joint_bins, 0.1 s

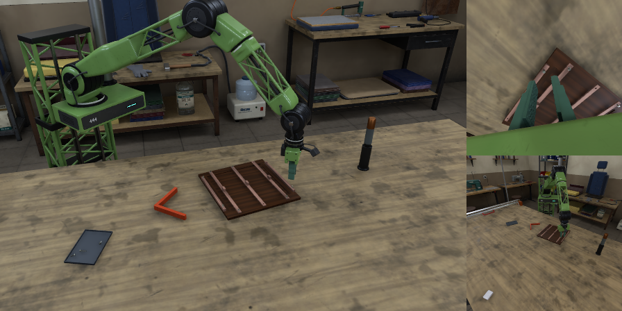R joints -13 60 77 0 41 170, 1003 219 69, 1 0 -100, 38 -92 0, 26. Torso joints 700. Base. Camera 1601 -875 874, -54 67 -50, 78 62 -1

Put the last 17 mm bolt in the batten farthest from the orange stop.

128 128 128 128 128 128 65 128 128 128 127
